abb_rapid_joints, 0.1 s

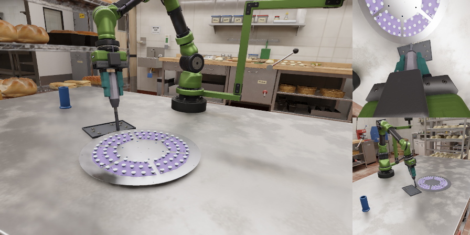R joints 36 24 20 101 -13 64 -100, 414 -109 130, 10 18 -98, 88 -48 0, 30. Camera 933 319 263, -88 -36 -30, -39 92 5
MoveAbsJ [36.2,23.9,19.6,100.6,-13.2,64.3,-99.7], vmax, fine, tool0;
g_MoveTo 30.4;

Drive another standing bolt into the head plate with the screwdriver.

MoveAbsJ [36.4,24.0,19.6,100.6,-13.1,63.9,-99.8], vmax, fine, tool0;
g_MoveTo 0.2;
